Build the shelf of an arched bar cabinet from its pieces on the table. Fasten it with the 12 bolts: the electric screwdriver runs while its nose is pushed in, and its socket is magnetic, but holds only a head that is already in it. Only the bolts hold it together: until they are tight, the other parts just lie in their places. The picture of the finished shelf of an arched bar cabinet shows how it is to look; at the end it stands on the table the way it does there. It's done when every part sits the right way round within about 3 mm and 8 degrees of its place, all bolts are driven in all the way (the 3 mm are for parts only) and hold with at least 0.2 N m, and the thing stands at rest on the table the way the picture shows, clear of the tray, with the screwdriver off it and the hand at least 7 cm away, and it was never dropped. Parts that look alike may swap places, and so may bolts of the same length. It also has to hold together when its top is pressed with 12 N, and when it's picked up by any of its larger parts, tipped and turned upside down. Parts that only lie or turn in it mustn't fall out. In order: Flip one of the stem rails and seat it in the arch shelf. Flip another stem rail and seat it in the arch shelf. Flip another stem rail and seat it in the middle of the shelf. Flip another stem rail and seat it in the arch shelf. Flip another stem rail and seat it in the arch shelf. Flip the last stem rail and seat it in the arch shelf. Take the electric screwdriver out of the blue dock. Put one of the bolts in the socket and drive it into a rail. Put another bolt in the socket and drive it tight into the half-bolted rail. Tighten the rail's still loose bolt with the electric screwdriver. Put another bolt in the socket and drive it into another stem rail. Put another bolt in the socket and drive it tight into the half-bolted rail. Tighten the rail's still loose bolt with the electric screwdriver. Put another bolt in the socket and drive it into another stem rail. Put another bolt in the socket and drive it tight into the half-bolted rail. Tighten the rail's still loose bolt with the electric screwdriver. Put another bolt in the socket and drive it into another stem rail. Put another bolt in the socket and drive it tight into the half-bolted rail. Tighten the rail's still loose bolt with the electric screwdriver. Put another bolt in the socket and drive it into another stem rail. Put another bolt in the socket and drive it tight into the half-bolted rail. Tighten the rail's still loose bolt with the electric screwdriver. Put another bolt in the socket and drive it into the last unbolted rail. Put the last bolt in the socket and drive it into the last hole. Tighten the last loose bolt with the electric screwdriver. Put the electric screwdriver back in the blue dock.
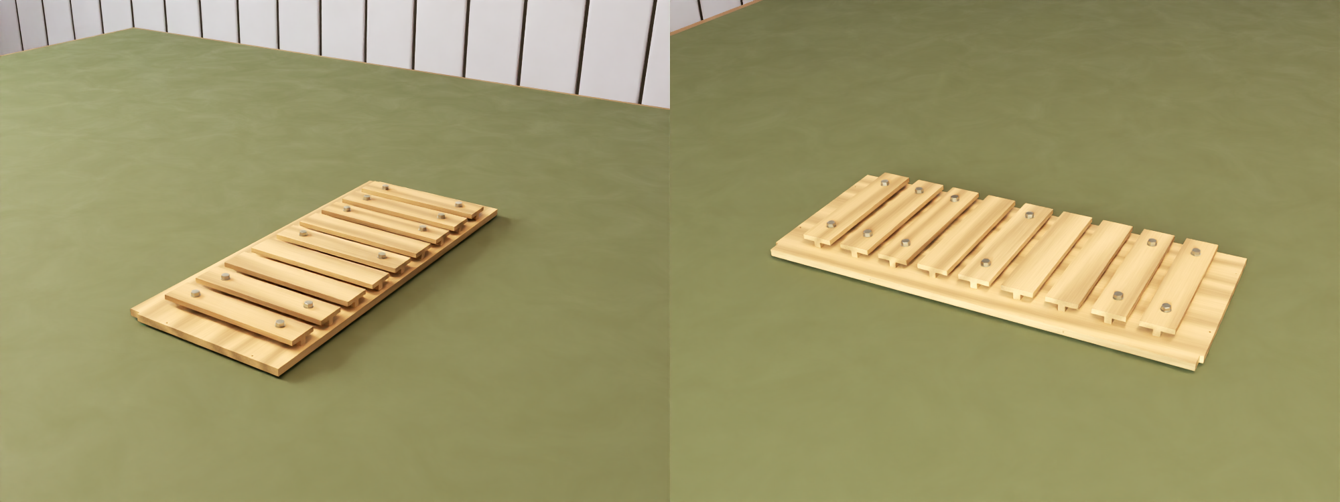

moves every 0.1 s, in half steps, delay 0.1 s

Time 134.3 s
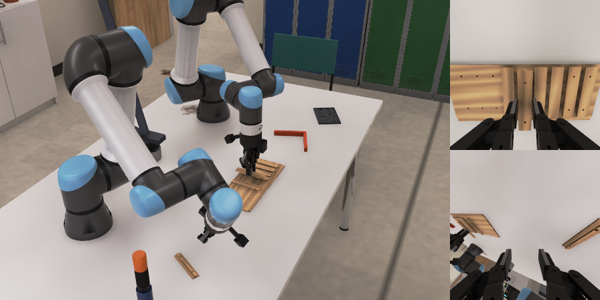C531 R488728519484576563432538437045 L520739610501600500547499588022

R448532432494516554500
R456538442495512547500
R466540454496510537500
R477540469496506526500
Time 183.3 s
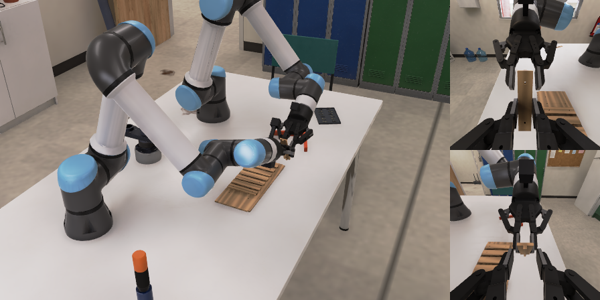C531 R544704591541542581589499455033 L548709599459543420411500545022

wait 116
R499500499
R497496492 L500498506501500499500
R492494482501502501500 L499498507501502496500
R483494468502506507500 L493502507507506490500
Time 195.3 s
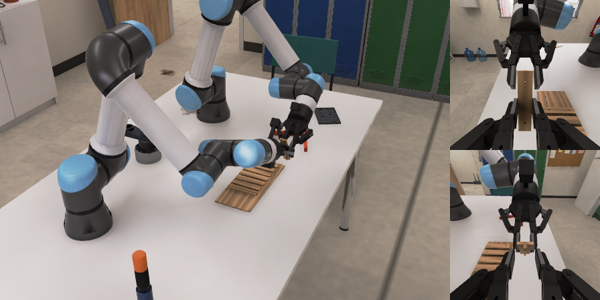C531 R544703590541542581589499455034 L548708599459543420411500545022

R473496455502510515511 L485508505513512485500
R461500438504518525500 L476514500519520476500
R448508429507526534500 L466522493522528469500
R439514427509532541500 L457528488526534465500
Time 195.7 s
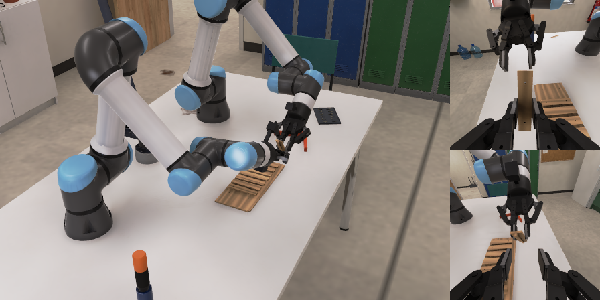C531 R538703580544544578585509448045 L545710600458554427416506554022

R435520426511538545500 L454530486528538463500
R431522424514540547500 L451530486526540462500
R431522427515540546500 L453530487525544463500
R431520427515542543500 L453528487525548463500
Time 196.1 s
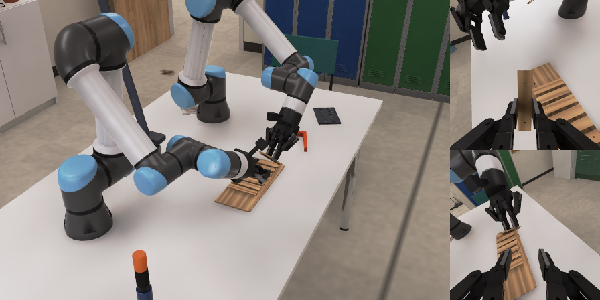C531 R524707564549551570560539430045 L536717597458577451437515576022

R430518429513542539500 L454528486524550465500
R423516431513542536500 L452528484524550465500
R418514432514544532500 L452530484524552465500
R419514435514546529500 L455528484522556466500
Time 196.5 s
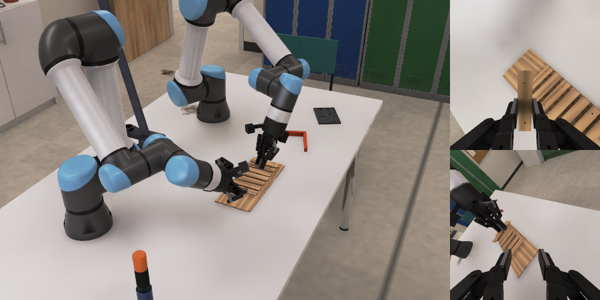C531 R508710549555558561522560423045 L525723594468593480474512596022

R421514435516548527500 L457528485522558466500
R421516432518550527500 L458528484522556466500
R421516432520552526500 L458530484521554468500
R418518432521556524500 L462536485518548474500
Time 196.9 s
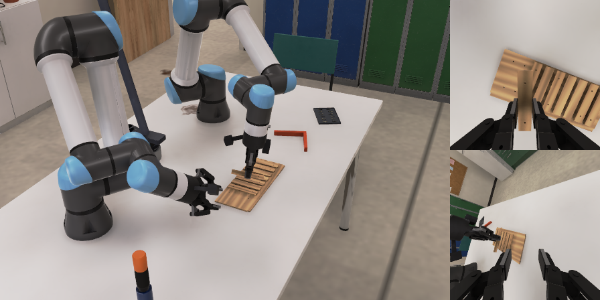C531 R490713534563562547482571431045 L516729591490599505517497598022

R419516435522558523500 L470538489514538478500
R420516434524560521500 L480540493511526485500
R418514432524560519500 L488536495505516491500
R418514432526562516500 L494528497
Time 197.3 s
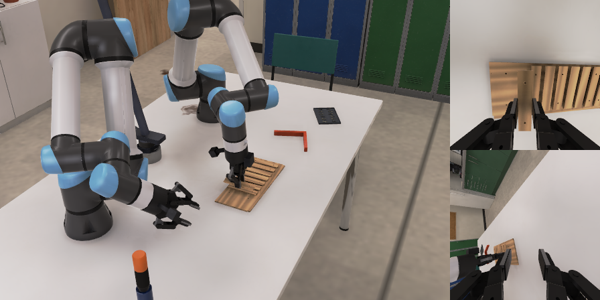C531 R472717520570565529447575461045 L510737589509598516543481588022

R418514432528562514500 L497518497
R419518435529560513500
R417518437529558510500
R417514434530554508500
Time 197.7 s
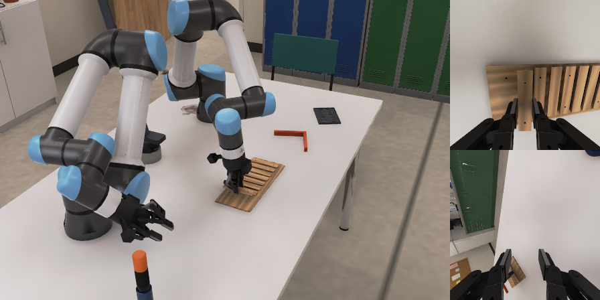C531 R454720506574567509432573505045 L509741588511598517546480587022

R418510432530548505500
R417512431530540505500
R415516430530536505500
R414518434530532503500
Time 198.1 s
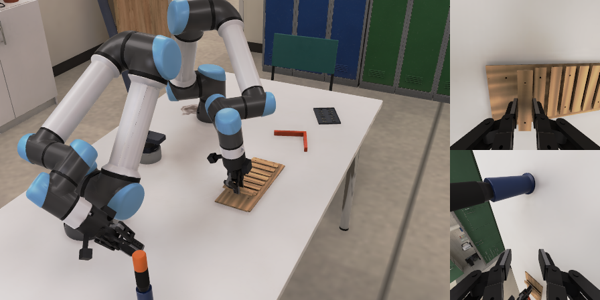C531 R436723492573569498439566545045 L509741588511598517546480587022

R412520440530530500500
R409518445531532501500
R407516451531532501500
R403514459533534500500
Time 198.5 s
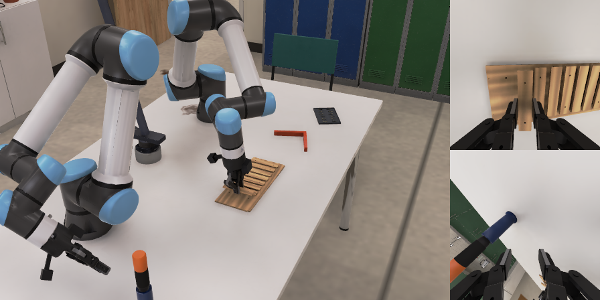C531 R417727479572569497453552572045 L509741588511598517545480587022

R398516465534534498500 L500500500
R396518469534532498500
R398518470535530497500
R399516472535528497500
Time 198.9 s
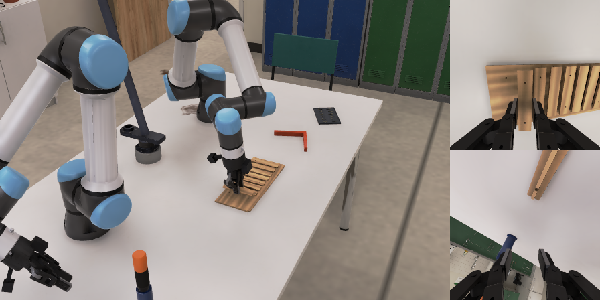C531 R395730472573568496475532591045 L509741588511598517545480587022

R404518473532524497500
R415526475530518497500
R434532481524514497500
R457536488517510499500
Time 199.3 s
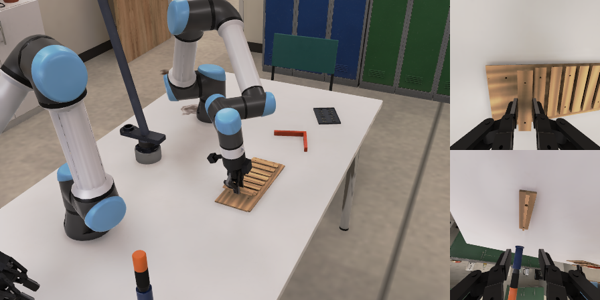C531 R375735467575566500493509599045 L509741588511598517545480587022

R477532493508506500500
R490526496
R496518499
hold
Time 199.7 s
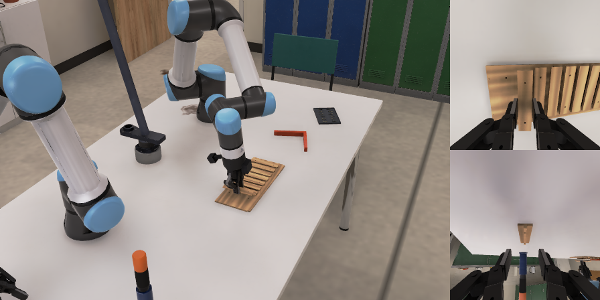C531 R368742465576565501498501600045 L509741588511598517545480587022

R500502500
hold
hold
hold
hold
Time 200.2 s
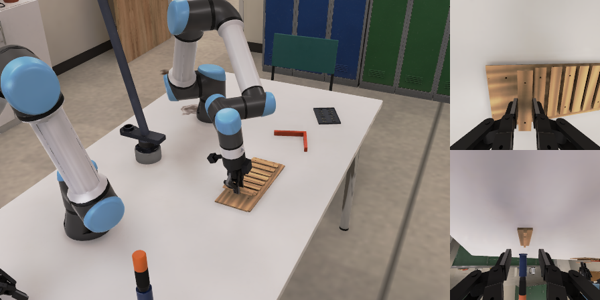C531 R368743465576565501498501600045 L509741588511598517545480587022

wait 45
R500500500500500500485
R500508500 L501504501
R500516500 L500510503
R500520500 L501516501
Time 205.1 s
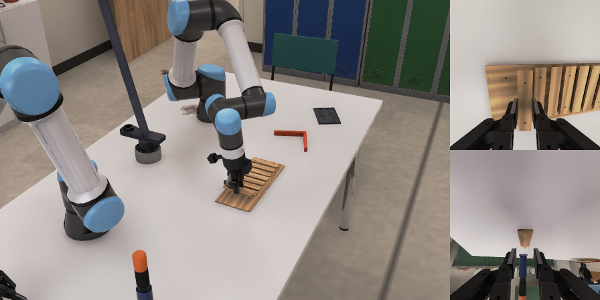C531 R368744465576565501498501600030 L509742588511598517545480587022

R500520500 L501516501
R500516500 L501514501
R500512500 L500512497
R500506500 L500508497
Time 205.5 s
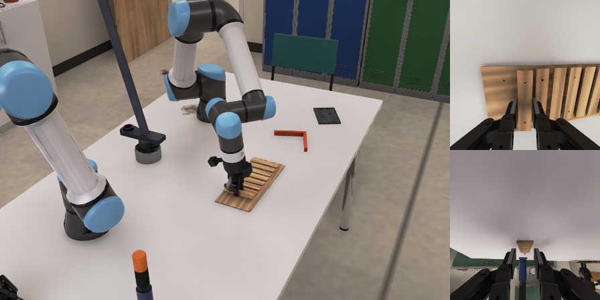C531 R368748465576565501498501600030 L509745589511598517545480587022

L500506500
R500500500
L499502501
R500500500500500500489 L499500501501500499515
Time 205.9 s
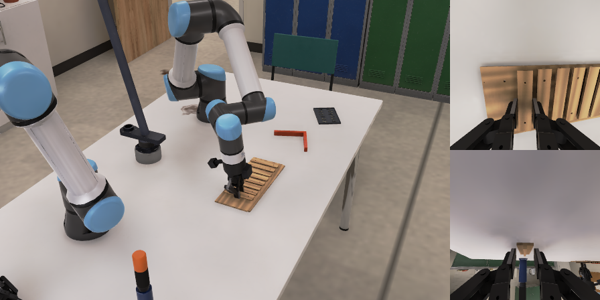C531 R368748465576565501498501600030 L509746589511598517545480587022

L499500501503500500504
hold
L501502499500500500500
hold
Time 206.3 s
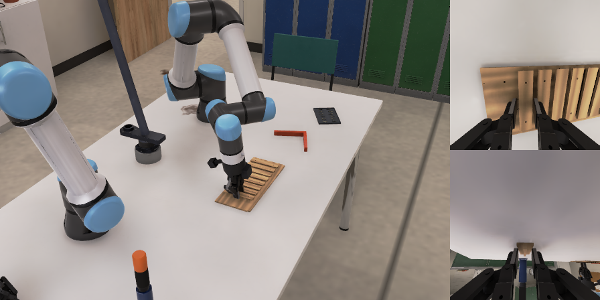C531 R368748465576565501498501600022 L509746589511598518545479587026

R501500501500500500495
hold
R500500500
hold
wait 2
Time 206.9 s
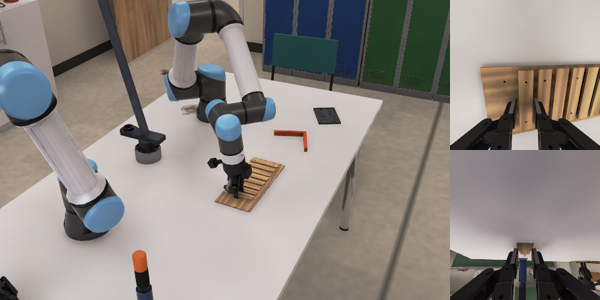C531 R368748465576565501498501600022 L509746589511598517546479587026

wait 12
R500494500 L500498500
R500486500 L500492500
R503474500 L501480501
R504464501 L503468503499498501500
R519456503494496500500 L510460507496488507500
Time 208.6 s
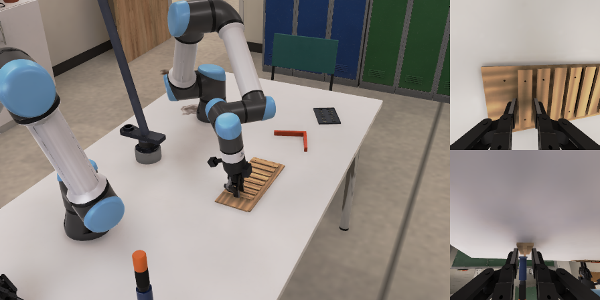C531 R368745465576565501498501600022 L509744589511598517545479587026

R536452505487492502500 L520456510492478515510
R557452508480486504500 L532460518490466523500
R573452514478482504500 L542464522486454531500
R584456517473478503500 L550470526484444536500
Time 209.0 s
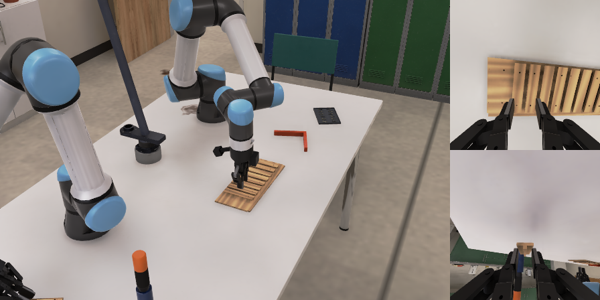C531 R376735466574567500492510599022 L513736591499599513533488594036

R587458516470476503500 L551474527482440538500
R590462516470472503500 L555476528481440539500
R592462518470470503500 L558474528478440539500
R592462520469468502500 L560474529478440539500
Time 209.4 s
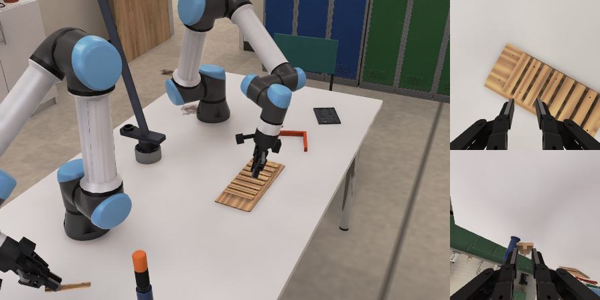C531 R395726469572570499473529592022 L524730596471596494492504600036

R592460523469466502500 L558472531478442539500
R589464529472466499500 L558474528475444540500
R587470535472466499500 L560474526474446538500
R586476545472468499500 L561474528472448540500
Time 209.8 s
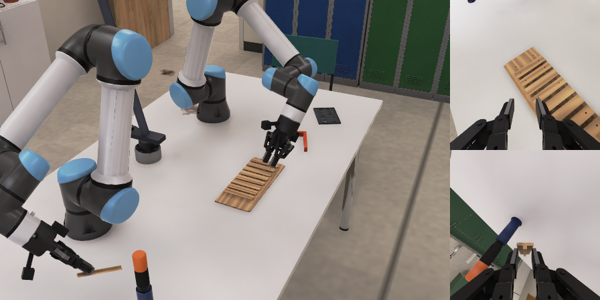C531 R415718474570571501451547574022 L537724602455581462448511585036

R582480552473470497500 L558474525471452538500
R580482558473470497500 L554478521474458535500
R577486561474468496500 L545484516475464531500
R579486565474464496500 L530494503479472524500
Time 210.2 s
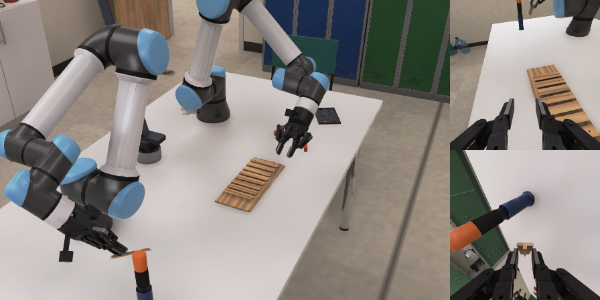C531 R434713485570571502437560548022 L549718608454558432419506559036

R580486566474458496500 L515500492485482516500
R580486566474454493500 L504504487491492510500
R580488566475452491500 L496506486496496504500
R580488566475448489500 L495504490
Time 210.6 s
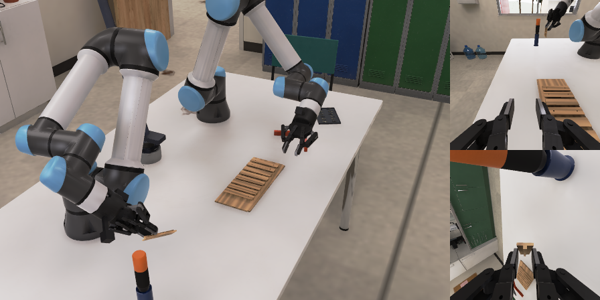C531 R451710499570571510429569515022 L554717607458544420411500546036

R580488566475446489500
R580488564477446487500
R581488565476444484500
R580488566478444483500
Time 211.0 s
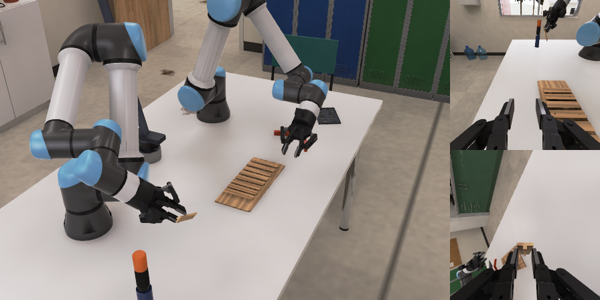C531 R469708513568569525436572474022 L553718606459543420411500545036

R576486568479446481500
R576486571480448480500
R580488572482448478500
R580486569483450477500
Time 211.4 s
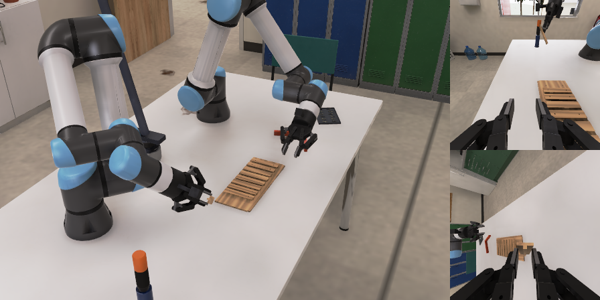C531 R486705528562567541463571440022 L553718606459543420411500545036

R580486566484452475500
R577486564486456474500
R576488565489458474500
R573488565489458474500
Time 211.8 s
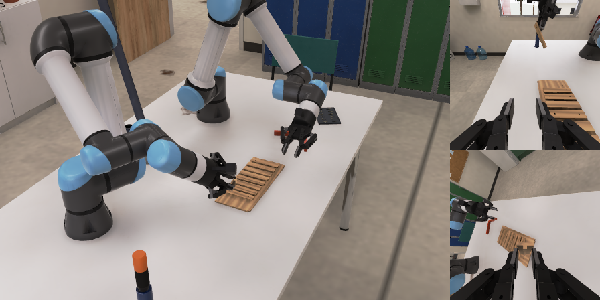C531 R504702543555563554500565424022 L553718606459543420411500545036

R574488564490460472500
R576492565488462468500
R575498570490462464500
R571506574488462460500
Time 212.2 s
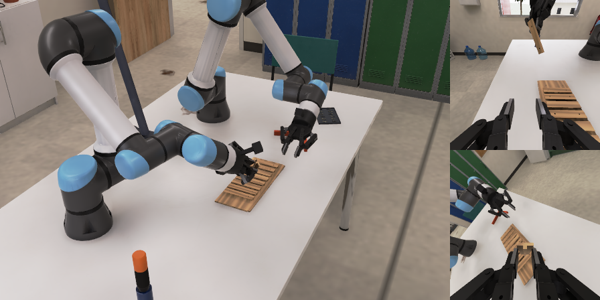C531 R520699558549559565536554424022 L553718606459543420411500545036

R566512576489462455500
R564518576489462452500
R561520576489462450500
R553518569492466452500
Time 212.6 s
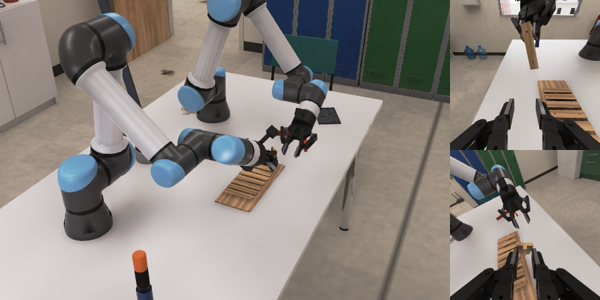C531 R535701575545551573571530436022 L553718606459543420411500545036

R544516561495472461500
R534514546497480470500
R523510531499488480500
R512506514499494489500
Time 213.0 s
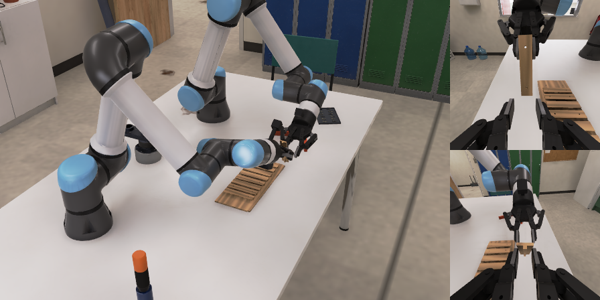C531 R544704589542543580588503453022 L553718606459543420411500545036

hold
hold
hold
hold
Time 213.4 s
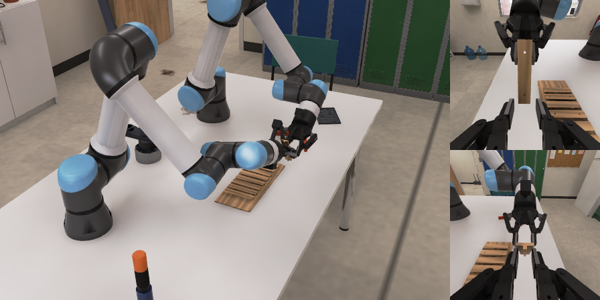C531 R546705590541541581589498455022 L553718606459543420411500545036

hold
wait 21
L497498497500500500494
L495490493
L495480488
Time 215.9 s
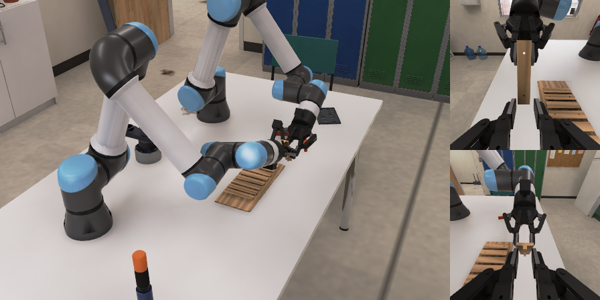C531 R546705590541542581589498455022 L553717605459543420411500545030

L493472483
L492470479500500497500
L492470476
L492478479
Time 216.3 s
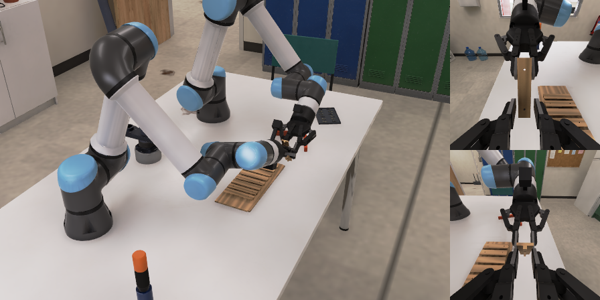C531 R546705590541542581589498455022 L551711601459544420411501545030

L493490483
L495498488
hold
L499500499
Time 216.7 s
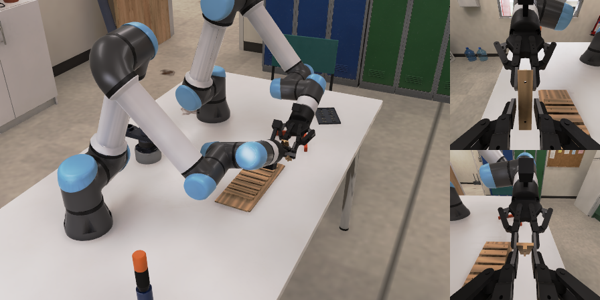C531 R546705590542542581589498455022 L550709598459544420411501545030

L499500499
hold
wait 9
L500498500
hold
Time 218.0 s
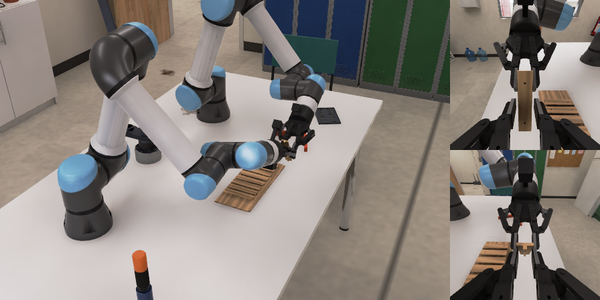C531 R546705590542542581589498455022 L550709598459543420411501545030

hold
hold
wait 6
L500500500500500500488
hold
